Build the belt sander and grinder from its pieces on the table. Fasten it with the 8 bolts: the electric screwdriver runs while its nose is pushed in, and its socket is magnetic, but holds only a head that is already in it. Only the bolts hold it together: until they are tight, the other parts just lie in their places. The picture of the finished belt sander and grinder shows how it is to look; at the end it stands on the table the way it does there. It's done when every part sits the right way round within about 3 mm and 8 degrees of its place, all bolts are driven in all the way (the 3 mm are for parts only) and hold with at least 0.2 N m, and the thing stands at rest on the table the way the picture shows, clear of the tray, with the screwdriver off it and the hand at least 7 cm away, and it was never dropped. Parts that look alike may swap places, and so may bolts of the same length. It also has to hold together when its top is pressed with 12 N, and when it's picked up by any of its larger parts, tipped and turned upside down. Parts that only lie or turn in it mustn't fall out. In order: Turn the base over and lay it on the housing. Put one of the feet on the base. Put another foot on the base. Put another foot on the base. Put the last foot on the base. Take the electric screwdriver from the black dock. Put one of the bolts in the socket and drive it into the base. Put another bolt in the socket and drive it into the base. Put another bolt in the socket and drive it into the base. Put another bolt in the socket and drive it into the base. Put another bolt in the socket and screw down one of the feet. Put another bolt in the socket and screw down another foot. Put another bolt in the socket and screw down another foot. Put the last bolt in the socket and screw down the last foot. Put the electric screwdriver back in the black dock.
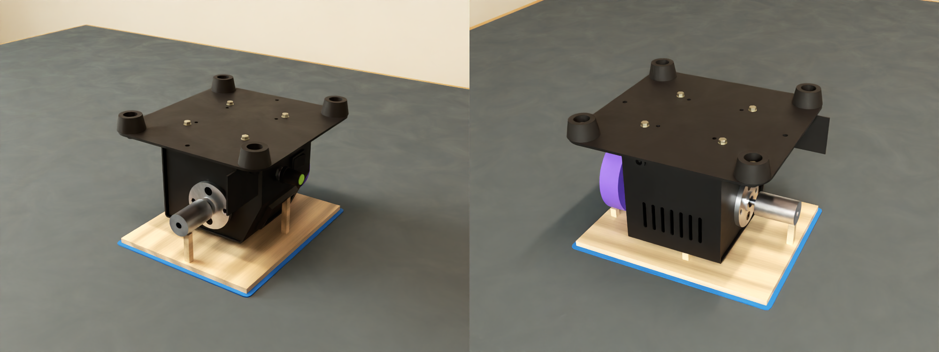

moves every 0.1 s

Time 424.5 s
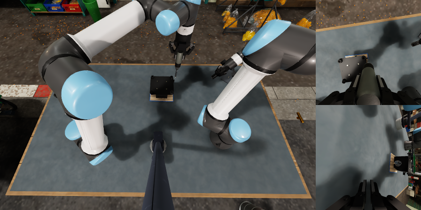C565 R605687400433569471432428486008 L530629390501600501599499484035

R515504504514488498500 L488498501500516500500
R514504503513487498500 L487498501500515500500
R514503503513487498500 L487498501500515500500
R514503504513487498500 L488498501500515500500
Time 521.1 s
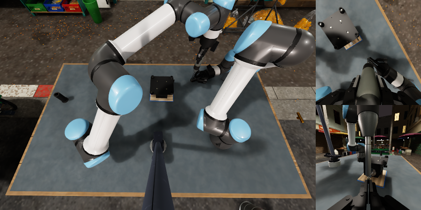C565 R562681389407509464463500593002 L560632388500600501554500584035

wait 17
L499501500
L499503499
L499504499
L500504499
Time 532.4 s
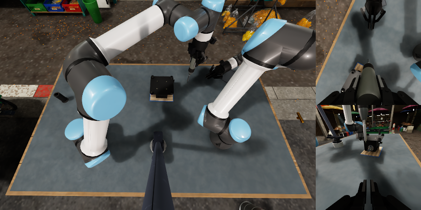C565 R595686400417546468467505594008 L549630381503600501546499411035

R540506510505501481500 L479493483
R540507512504501481500 L478493482
R540508512504501481500 L477494482
R540507512505502481500 L477494482
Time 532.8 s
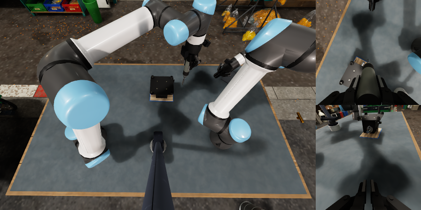C565 R613689404432568474471508595008 L539628373503600501546500411035

R540506513506502481500 L477494482
R541507513505502481500 L477495482
R543507513505502481500 L477497483
R543506512506502482500 L480498484
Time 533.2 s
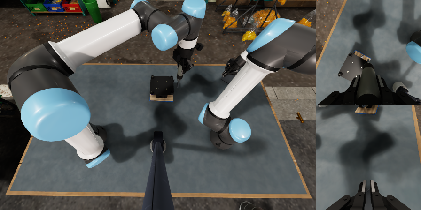C565 R631692410451585481477508597008 L529627365503600501546500411035

R543506512506502482500 L483499486
R544507514506503481500 L485499488
R544509514506503481500 L488499492
R543511512506502482500 L491501494
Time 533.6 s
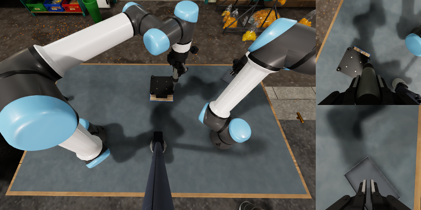C565 R648695415471595489482505598008 L524627361503600501546500411035

R541510512506502482500 L494503496
R538508512506503482500 L497504498
R530506510505502485500 L498502500
R521504507504501489500
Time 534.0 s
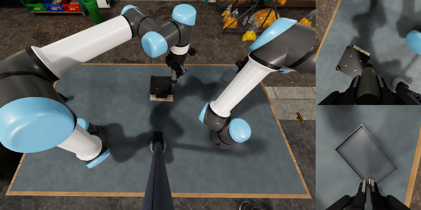C565 R665698420496600498486501599008 L522629360502600501546500411035

R511501504 L500499500
R503500502501500497500
hold
hold
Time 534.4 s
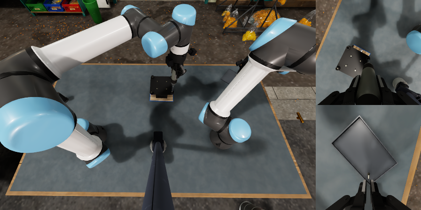C565 R667698421500600500486500599008 L522629360502600501546500411035

hold
hold
hold
hold
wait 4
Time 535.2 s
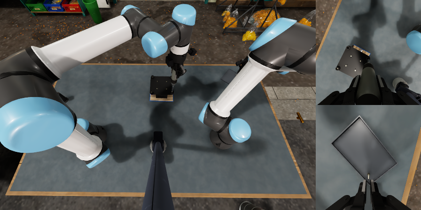C565 R667698421500600500486500599008 L522629360502600501546500411035

hold
hold
L500500500
L501502501
L501504502
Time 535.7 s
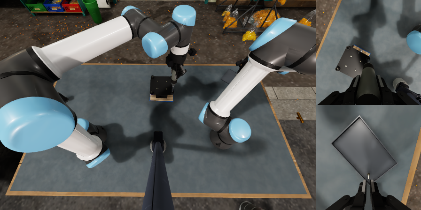C565 R667698421500600500486500599008 L522630360502600501546500411035

L500505502
L500504501
L500502500
L500502499
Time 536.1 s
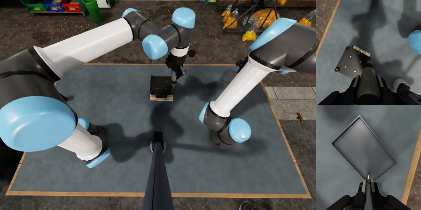C565 R667698421500600500486500599008 L522632361502600501546500411035

L500502500
L500502500
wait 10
L500500500
L500498500
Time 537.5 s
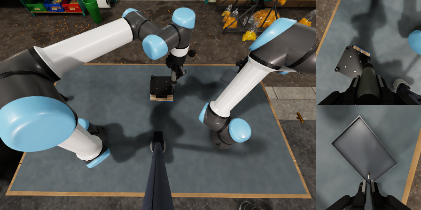C565 R667698421500600500486500599008 L522632361502600501546500411035

L500498500
hold
L500499499
L500500499
L500500500
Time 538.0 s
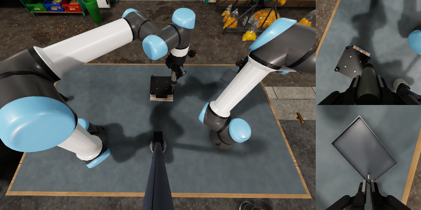C565 R667698421500600500486500599008 L522632361502600501546500411035

L499501500
hold
hold
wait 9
L501499500
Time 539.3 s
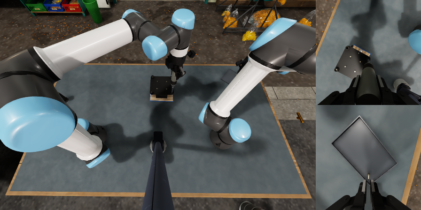C565 R667698421500600500486500599008 L522633361502600501546500411035

L501500500
L501501500
L500502500
L500502499
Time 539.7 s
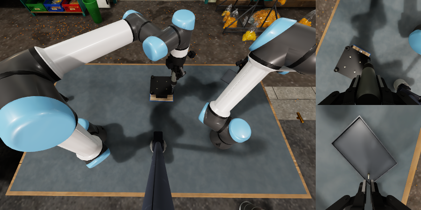C565 R667698421500600500486500599008 L522633361502600501546500411035

L500501500
hold
L500499502
hold
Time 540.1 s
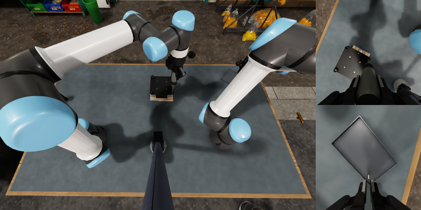C565 R667698421500600500486500599008 L522634361502600500546499411035

L499500500
hold
L499500499
L500500499
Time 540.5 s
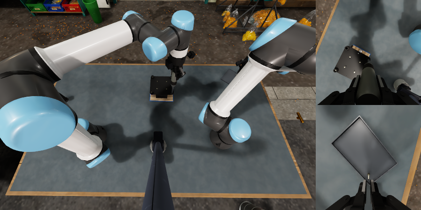C565 R667698421500600500486500599008 L522634361503600500546499411035

L502500499
hold
L501500501
hold
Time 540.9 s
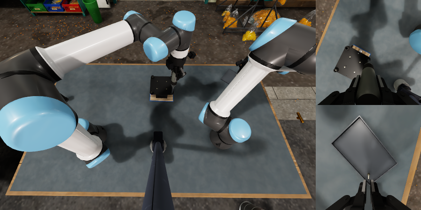C565 R667698421500600500486500599008 L523634360502600501546500411035

L499499501
hold
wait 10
L500501500
L500502500
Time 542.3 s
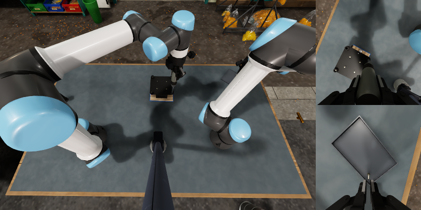C565 R667698421500600500486500599008 L522634361502600500546499411035

L500504500
hold
hold
L500503500
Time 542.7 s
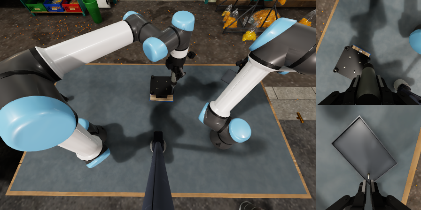C565 R667698421500600500486500599008 L522634361502600500546499411035

hold
hold
L500503500
hold
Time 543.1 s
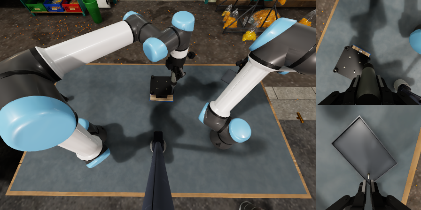C565 R667698421500600500486500599008 L522635361502600500546499411035

L500503500
hold
L500503500
L500504500
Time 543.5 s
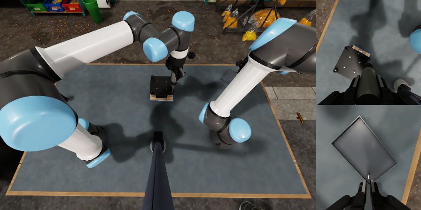C565 R667698421500600500486500599008 L522635361502600500546499411035

hold
L500503500
hold
hold
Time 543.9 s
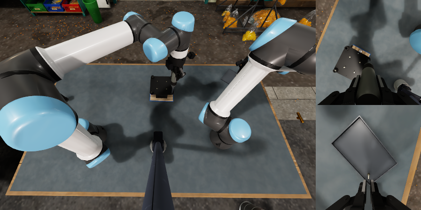C565 R667698421500600500486500599008 L522635361502600500546499411035

hold
L500504500
hold
L500503500
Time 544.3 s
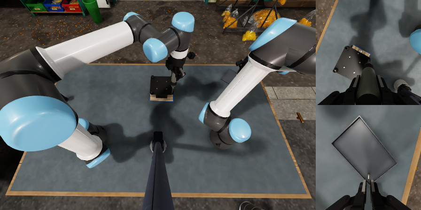C565 R667698421500600500486500599008 L522635361502600500546499411035

hold
hold
hold
L500504500
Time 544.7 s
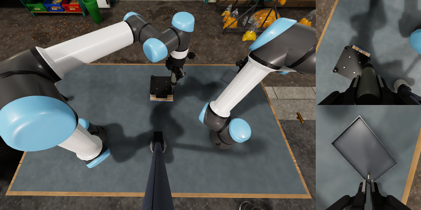C565 R667698421500600500486500599008 L522635361502600500546499411035

hold
L500503500
hold
hold
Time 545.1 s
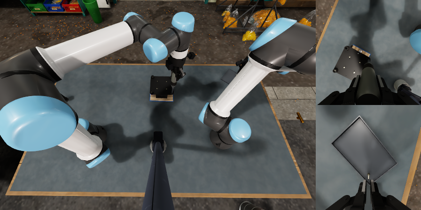C565 R667698421500600500486500599008 L522635361502600500546499411035

L500504500
hold
hold
hold
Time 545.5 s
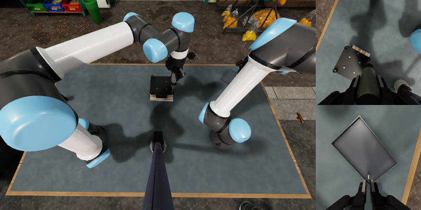C565 R667698421500600500486500599008 L522635361502600500546499411035

hold
hold
hold
L500504500
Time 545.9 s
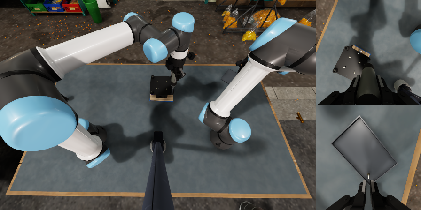C565 R667698421500600500486500599008 L522635361502600500546499411035

hold
hold
hold
hold
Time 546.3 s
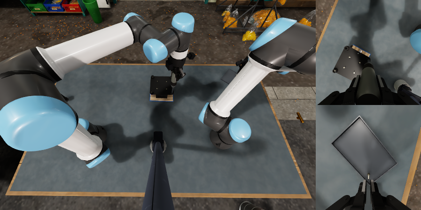C565 R667698421500600500486500599008 L522636361502600500546499411035

hold
L500504500
hold
hold
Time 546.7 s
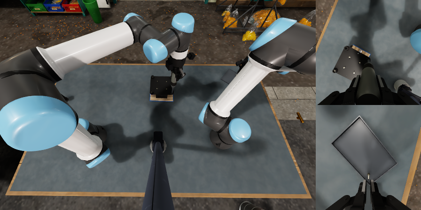C565 R667698421500600500486500599008 L522636361502600500546499411035

hold
hold
L500504500500500500500
hold
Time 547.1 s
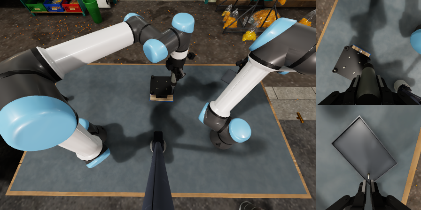C565 R667698421500600500486500599008 L523636361502600500546499411035

hold
hold
hold
hold
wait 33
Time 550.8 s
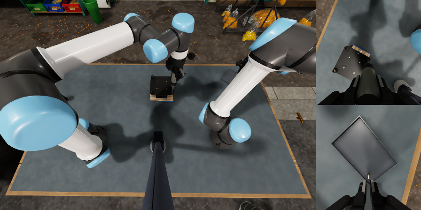C565 R667698421500600500486500599008 L523636361502600500546499411035

R500501500500501500503
R498502500500505500500 L499501499
R495504499500509500500 L499498499
R492505500500512500500 L500496499
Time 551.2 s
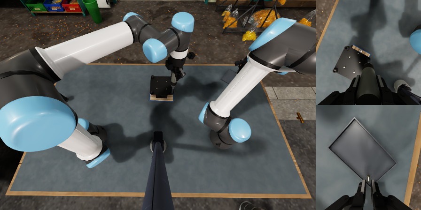C565 R666699421500600500493500600011 L522635361503600501546499411035

R490506500500514500500 L500495500
R491505500500512500500 L500492500
R494504500500509500500 L499492500
R497502500
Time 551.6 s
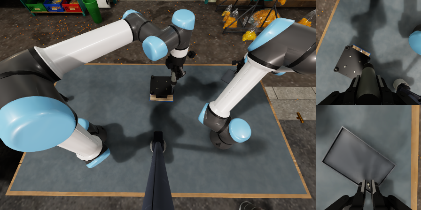C565 R662702421500600499512501599011 L522633360502600500546499411035

L500498501
hold
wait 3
R500501500
R500503500
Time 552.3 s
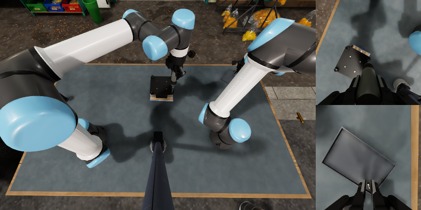C565 R662702421500600500512501599011 L522633361502600500546499411035

R500504500
R500503500
R500502500
R500502500
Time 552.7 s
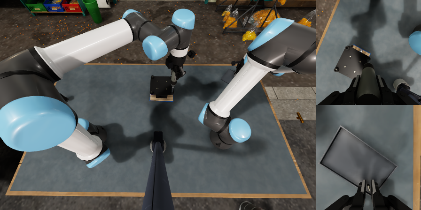C565 R662703421500600499512501599011 L522633361502600500546499411035

hold
R499501500
hold
R500501500
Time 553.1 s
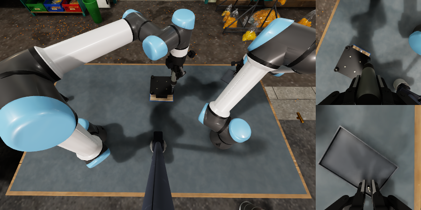C565 R662704421500600499512501599011 L522633361502600500546499411035

hold
R500502500
R500500500
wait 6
R500500500500501500496
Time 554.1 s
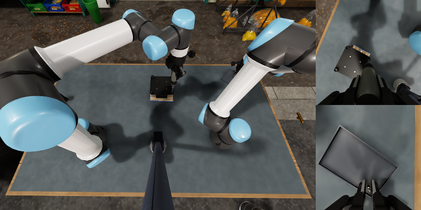C565 R662704421500600499512501599011 L522633361502600500546499411035

hold
hold
hold
R499499500
R496495500500500500497
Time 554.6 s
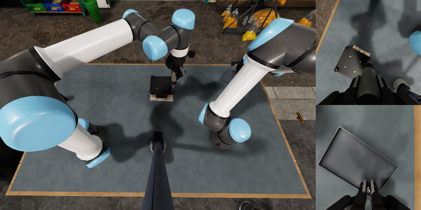C565 R662703421500600499513501599006 L522633361502600500546499411035

R492492501
R486495502
R483500503
R489504502
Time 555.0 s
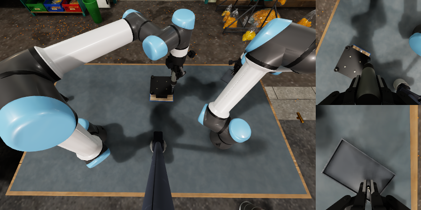C565 R656702421500600499513501599006 L522633361502600500546499411035

R497506501
R500505500
R500502500500500500505
hold
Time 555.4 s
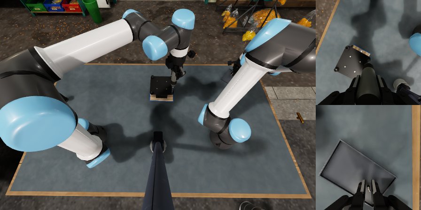C565 R656704422500600499513501599011 L522633361502600500546499411035

hold
hold
R500499500
R500495500
R502491501500498500500
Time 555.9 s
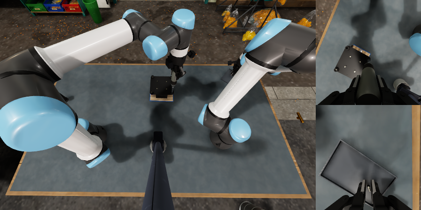C565 R656703422500600499513501599011 L522633361502600500546499411035

R507489500500495500500
R512490499500493500503
R512493499500493500500
R509496499500495500494
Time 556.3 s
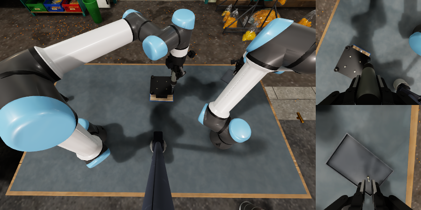C565 R659699421500600500505500600014 L522633361502600500546499411035

R504498500500497500500
R501499500
hold
hold
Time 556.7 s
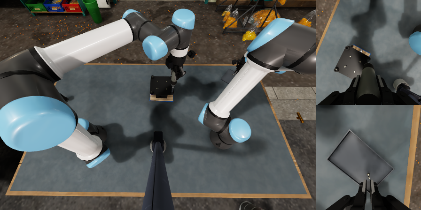C565 R661698421500600500501500600007 L522633361502600500546499411035

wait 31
R500501500500499500500
R501504501500494500500
R501506502500490500500
R501507502500489500500
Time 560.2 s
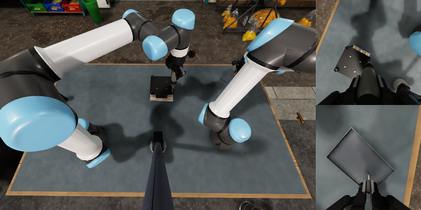C565 R661700422500600499493501600007 L522633361502600500546499411035

R501506501500490500500
R501504500
hold
hold
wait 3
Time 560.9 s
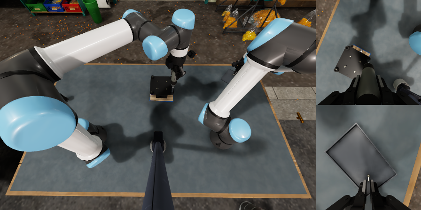C565 R661702422500600499484501599007 L522633361502600500546499411035

R500501500
R500503501500499500500
R499503500
R499503500
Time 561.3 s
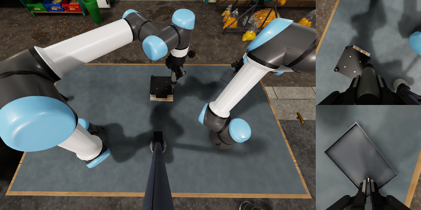C565 R661703422500600499484501599007 L522633361502600500546499411035

R499502500
R500502500
R500501500
hold
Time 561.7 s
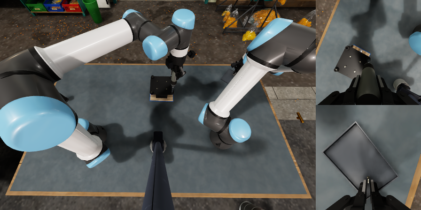C565 R661703422500600499484501599007 L522633361502600500546499411035

R500501500
R500501500
R500502500
hold
